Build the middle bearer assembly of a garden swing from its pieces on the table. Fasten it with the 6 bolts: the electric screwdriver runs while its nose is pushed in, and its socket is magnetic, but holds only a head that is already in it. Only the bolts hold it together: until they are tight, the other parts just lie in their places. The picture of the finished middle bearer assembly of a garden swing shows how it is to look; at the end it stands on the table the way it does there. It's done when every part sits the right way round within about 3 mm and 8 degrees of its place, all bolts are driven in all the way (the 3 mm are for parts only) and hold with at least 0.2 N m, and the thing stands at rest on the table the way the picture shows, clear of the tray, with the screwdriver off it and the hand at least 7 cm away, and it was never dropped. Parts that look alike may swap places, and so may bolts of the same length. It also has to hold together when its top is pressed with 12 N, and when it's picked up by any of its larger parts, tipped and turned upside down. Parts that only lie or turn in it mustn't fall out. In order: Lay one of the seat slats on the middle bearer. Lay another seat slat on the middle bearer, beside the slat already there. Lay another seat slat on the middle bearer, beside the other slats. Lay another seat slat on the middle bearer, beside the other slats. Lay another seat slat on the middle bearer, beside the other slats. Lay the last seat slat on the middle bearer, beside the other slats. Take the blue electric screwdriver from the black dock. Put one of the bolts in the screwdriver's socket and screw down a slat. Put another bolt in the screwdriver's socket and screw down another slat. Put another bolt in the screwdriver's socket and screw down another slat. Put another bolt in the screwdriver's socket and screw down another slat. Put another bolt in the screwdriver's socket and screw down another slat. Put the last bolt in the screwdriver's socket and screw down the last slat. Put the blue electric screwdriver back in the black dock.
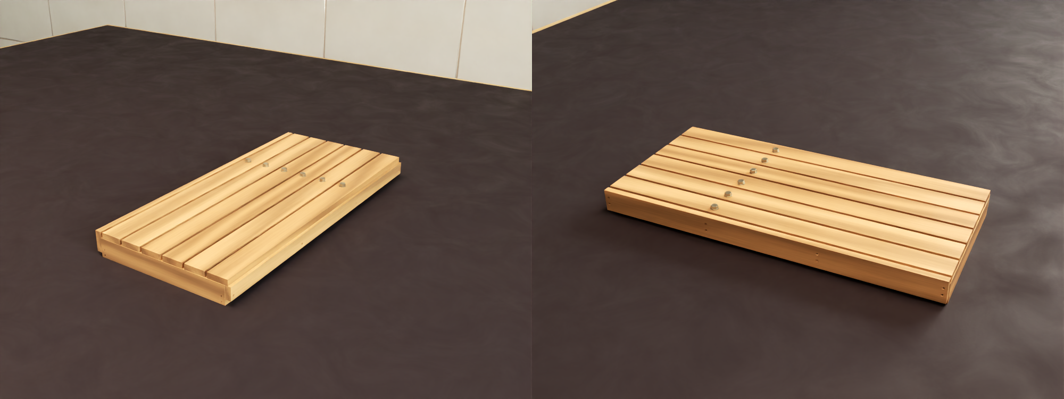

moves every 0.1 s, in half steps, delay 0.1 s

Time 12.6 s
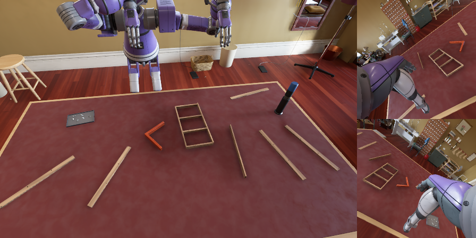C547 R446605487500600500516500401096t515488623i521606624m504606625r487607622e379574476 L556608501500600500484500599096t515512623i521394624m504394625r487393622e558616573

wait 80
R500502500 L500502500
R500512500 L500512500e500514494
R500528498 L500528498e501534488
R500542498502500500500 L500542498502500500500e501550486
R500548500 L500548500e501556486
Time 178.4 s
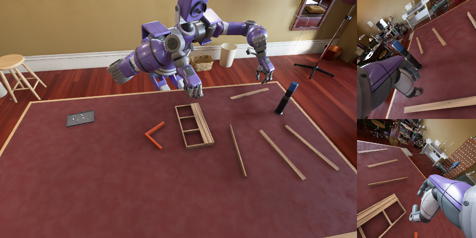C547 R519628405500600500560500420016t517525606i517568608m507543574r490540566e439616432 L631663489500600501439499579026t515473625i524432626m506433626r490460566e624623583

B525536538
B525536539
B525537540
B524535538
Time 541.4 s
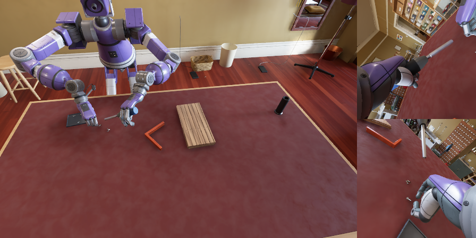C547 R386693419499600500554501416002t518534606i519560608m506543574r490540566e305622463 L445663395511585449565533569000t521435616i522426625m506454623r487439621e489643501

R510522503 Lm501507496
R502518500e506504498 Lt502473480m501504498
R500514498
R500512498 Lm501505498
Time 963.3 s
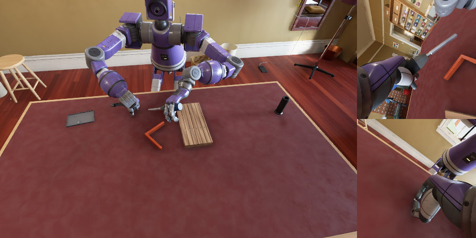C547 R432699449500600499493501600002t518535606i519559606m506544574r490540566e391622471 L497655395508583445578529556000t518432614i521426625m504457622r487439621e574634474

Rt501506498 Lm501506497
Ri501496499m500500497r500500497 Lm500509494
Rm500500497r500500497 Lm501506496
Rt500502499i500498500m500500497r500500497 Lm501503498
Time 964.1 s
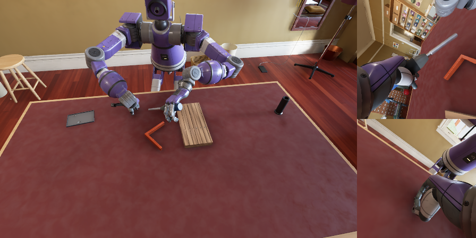C547 R432700449500600499493501600000t518540604i519555605m507544567r490541559e391623471 L497655395508583445578529556000t519432614i522426625m505457622r487439621e574634474

Rt499499501i499501502m500501499r500501500 Li499510499m500509495
Rt500501500i500499501m500500501r500500501 Lm501504498
Rt500504498i500497500m500501500r500501500 Lm501503499
Rm500501499r500501499
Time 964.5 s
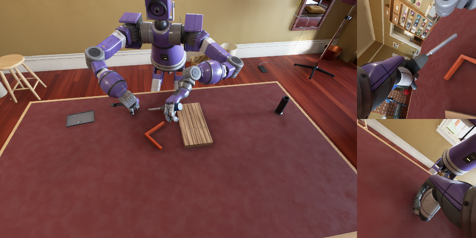C547 R432700449500600499493501600000t518540605i519555606m507544565r490542558e391623471 L497655395508583445578529556000t518432614i521426625m504458621r487439621e574634474

Rm500501498r500501498 Li500511498m501505497
Rt500504498i500496499 Lm500509494
Rm500500499 Lt501479485
Lm501504499
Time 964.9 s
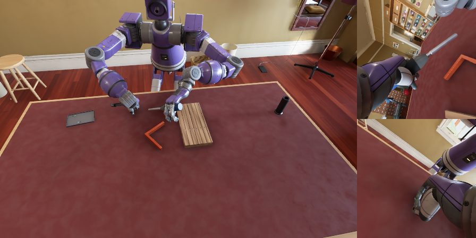C547 R432700449500600499493501600000t518541605i519554606m507545564r490543556e391623471 L497655395508583445578529556000t518432614i521426625m505459620r487439621e574634474

R500502498m500500499r500500499 Lt502479484m500502500
R500498498e502492500 Lt503478483i500509499m501501500
R500494498 Lm501503499
R502488500t500503499 Lt503479484m501505497
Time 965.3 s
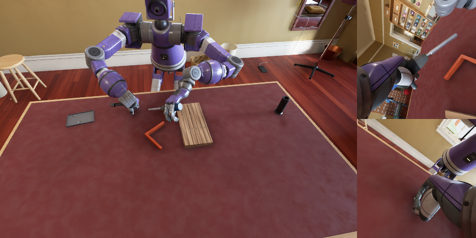C547 R432699449500600499493501600000t518541605i519554606m507545563r490543556e391622471 L497654395508583445578529556000t518432614i522426625m505457622r487439621e574633474

R500482502t501504498m500500501r500500501 Lm501508495
R500478500t501505498i501496498
R500476500 Li499510499
R500482502 Lm501503499
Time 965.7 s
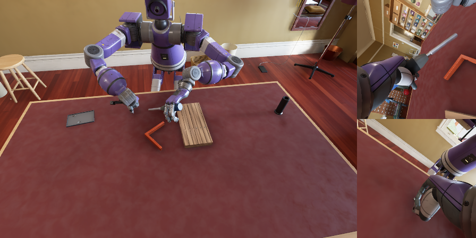C547 R432695449500600499493501600000t518541605i519554607m507545563r490543556e391620471 L497655395508583445578529556000t518432614i522426625m504459620r487439621e574633474

R500492502i501495498m500500499r500500499 Lm501502500
Li500511498
Lm501506497
Lm500510493
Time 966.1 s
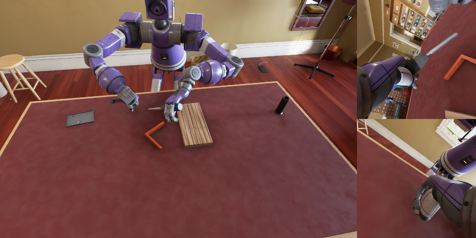C547 R432693449500600499493501600000t518541605i520554607m507545563r490543556e390619472 L497655395508583445578529556000t520432614i522426625m506456622r487439621e574633474

Lt501479485m500510494
R500496500500502500500 Lm501504498
R498488498500510500500 Lm500502500
R498484496500520500500 Lt503478484m500501500
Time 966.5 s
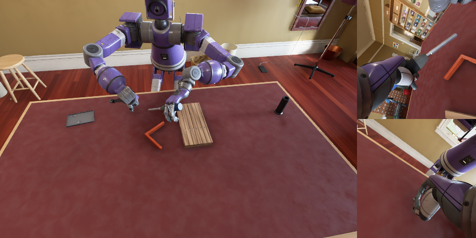C547 R432693449500600499495501600000t518541605i520554607m507545562r490543555e390619472 L497655395508583445578529556000t518433615i522427625m504459621r487439621e574633474

R498490494500530500500e486494507 Lt503478483i499509499
R500496494500536500500 Lm501504498
R498498494500538500500
R496498496500538500500i500495497 Lt502479485i500511499
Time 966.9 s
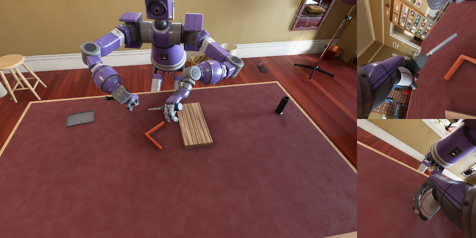C547 R432691448500600499518501598000t518541605i520554607m507545562r490543555e387618473 L497655395508583445578529556000t518432614i521426625m504457622r487439621e574633474

R498498496500538498500
R500498496500538498500e479496514 Li500511498
R500498494500538500500 Lt503478483
R498496494500536500500 Li500509498
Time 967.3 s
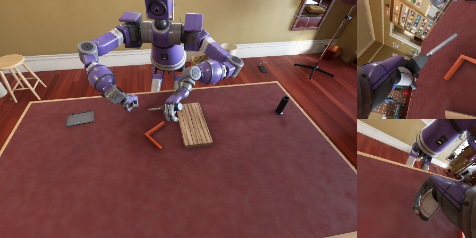C547 R432690447500600499546501589000t518541605i519554607m507545562r490543555e382618476 L497654395508583445578529556000t518433615i521427625m504457622r487439621e574633474

R498496494500536500500
R498498494500538500500 Lt503479485i499510499
R498498496500538500500 Lm501505497
R498496494500536498500e475492520
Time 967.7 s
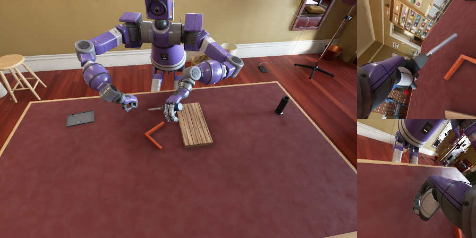C547 R431690445499600500570501572000t518541605i519554607m507545562r490543555e377618480 L497655395508583445578529556000t518433615i521426625m504457622r487439621e574633474

R498496494500536498500 Lt503478483m501506496
R498496494500538500500 Lm500509495
R500496494498538500500
R498498494498538500500 Lt502479484m500504498
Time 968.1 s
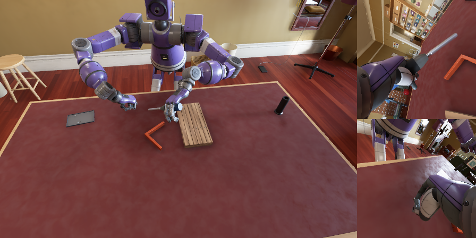C547 R431689444500600500587501549000t518541605i519554607m507545562r490543555e372617484 L497654395508583445578529556000t518432614i521426625m505459620r487439621e574634474

R498498494500536500500 Li500511498m500502499
R498496494500538500500e482490521 Lm500504498
R498496494500538500500 Lm500508495
R498496496500538498500t500504498
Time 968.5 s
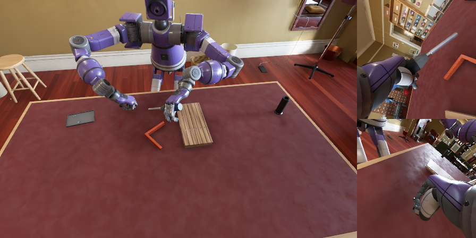C547 R430688442499600499598501522000t518541605i519554607m507545562r490543555e368616489 L497654395508583445578529556000t519432614i521426625m505458621r487439621e574633474

R496498498500538498500 Lm500506497
R498496496500538500500e484486521 Lm500502500
R498496494500538500500
R497496492500538500500 Lm500504498
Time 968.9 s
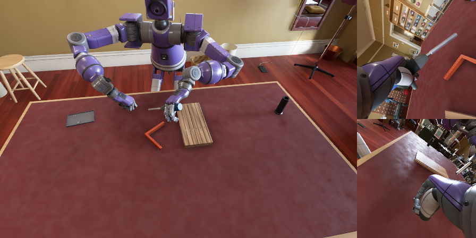C547 R430688441499600500600501492000t518541606i519554607m507545562r490543555e364614494 L497655395508583445578529556000t518432614i521426625m505458621r487439621e574633474

R498496494500536500500 Li500510499
R498496494498536500500e493478513 Lm500506497
R498496494498538500500 Lm500507496
R498496494500538500500t501504498
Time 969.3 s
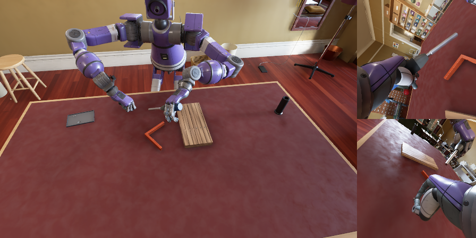C547 R429687440499600499594500465000t518541606i519554607m507545562r490543555e362611497 L497654395508583445578529556000t519432614i521426625m505458621r487439621e574633474

R498498496500538500500i501495496e493494511 Lm500506497
R498498496500538500500 Lm500504498e502500498
R498496496500538500500e493506511
R498494494500538500500 Lm500505497e500494502
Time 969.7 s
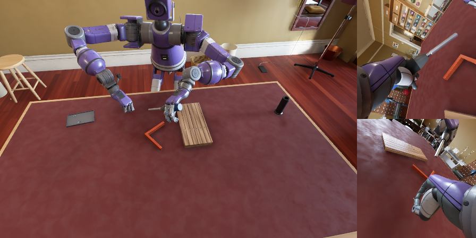C547 R429686439499600500579500439000t518541605i519554607m507545562r490543555e361607499 L497654395508583445578529556000t519432614i521426625m505458621r487439621e574633474

R498498496500538500500e495512508 Lm500507496
R500494494500538500500 Le500492502
R498500498502540500500e496520504 Lm500505498
R500494494498538500500 Lm500503499
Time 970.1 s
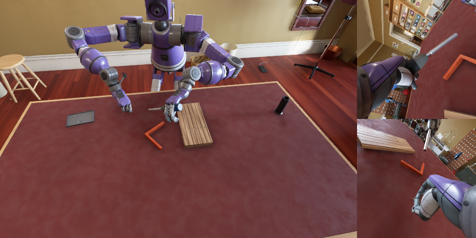C547 R428685437499600500559500419000t518541605i519554607m507545562r490543555e360609501 L497654395508583445578529556000t518432614i521426625m505459620r487439621e574634474

R496502496500538500500 Li500511498
R497496492500538500500 Lm500506496
R500498494500538500500 Lm499509495
R500498494500538500500 Lm500508496
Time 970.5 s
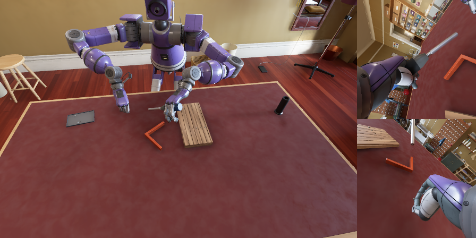C547 R428685436500600500533501406000t518541605i519554607m507545562r490543555e360613500 L497655395508583445578529556000t519432614i522426625m505458621r487439621e574633474

R500498494500538498500e511502485 Lm500504498
R499496492495534492500 Lm500503499e500498502
R497496488493530482500e494510506
R495496490490526477500 Lm500506497
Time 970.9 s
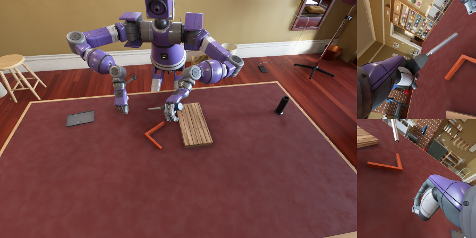C547 R428684435504600498506498400000t518541605i519554607m507545562r490543555e362614498 L497655395508584446578529556000t519432614i522426625m505458621r487439621e574632474

R495488486488524473500 Lm500508495
R497492488490520471500
R497492486490520471500 Lm500504498
R497494486490520471500 Lm500502500
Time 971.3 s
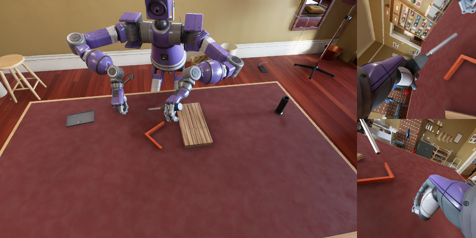C547 R428682431524596488487491401000t518541605i519554607m507545562r490543555e359618502 L497655395508583445578529556000t519432614i522426625m505459620r487439621e574633474

R497494486492520469500 Lm500503499
R495492486494520468500 Lm500505498
R495492488494520468500
R497494488494518468500t500503499 Lm500508495
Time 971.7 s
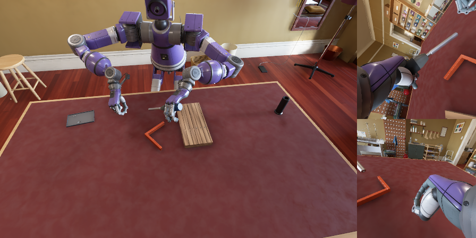C547 R428680428543587478470491405000t518541605i519554607m507545562r490543555e357622507 L497655395508583445578529556000t519432614i522426625m506457622r487439621e574633474

R499494488495518466500e495510512 Li499510499
R503492486498514470500
R509488487497508482500 Lt502479485m500504499
R511488489497506490500 Li499511498m500502500
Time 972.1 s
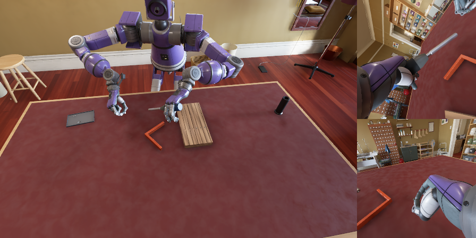C547 R428678424559575469458496410000t518541605i519554607m507545562r490543555e356625510 L497655395508583445578529556000t518432614i521426625m505459620r487439621e574633474

Lm500504498
R502498498500500500500 Lm500506496
R500500500 Lt503478483i500509499m501505497
Lm500506497
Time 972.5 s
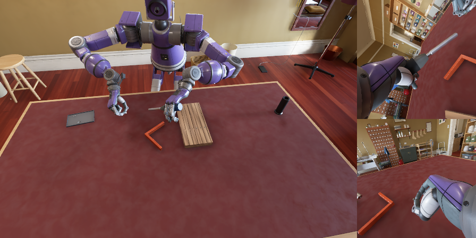C547 R430677423560573468456497410000t518541605i519554607m507545562r490543555e356625509 L497655395508583445578529556000t518433615i521427625m505458621r487439621e574633474

Lm500504498
L490500501t503479484i500511498m501503499
L476504502m500506496
L458508503500498500500i499510498m499510494
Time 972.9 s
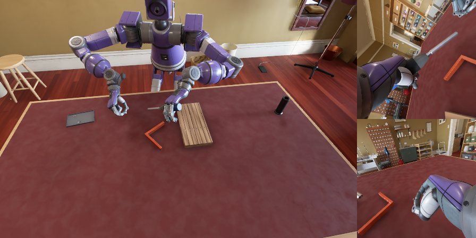C547 R430677423560573468456497410000t518541605i519554607m507545562r490543555e356625509 L495655395508583445578529556000t521432614i522426625m506457622r487439621e573633474

L442510504m500509495
L424514508498498500500m500504499
L414516508i500511499m500502500e437518467
L419516510
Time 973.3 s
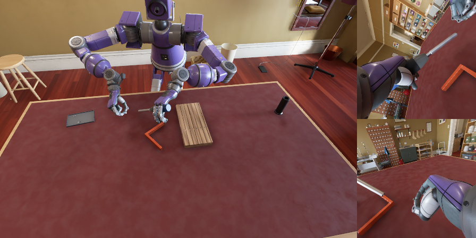C547 R430677423560573468456497410000t518541605i519554607m507545562r490543555e356625509 L481658396509583445577529557000t519432614i521426625m505458621r487439621e565638468

L432512509498498500500m500505497
L453514510
L471510510500500500500t502480485
L486506507m500507496
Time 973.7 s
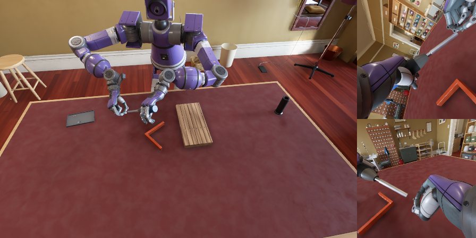C547 R430677423560573468456497410000t518541605i519554607m507545562r490543555e356625509 L468661398510582444576530557000t519432614i522426625m506457621r487439621e552641463

L496502504i499511498
hold
R498498500i501494496 Lm500504498
Lm500503499
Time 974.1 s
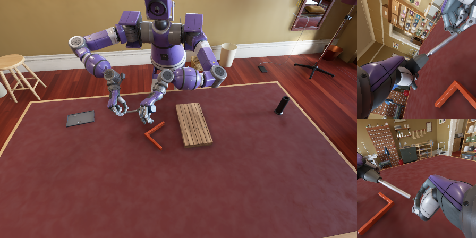C547 R430677423560573468456497410000t518541605i519554607m507545562r490543555e356625509 L467662399510582444577529557000t519432614i521426625m505459620r487439621e551642463

Lm500504498
Lm500508496
Lm500509495
Lm500506497
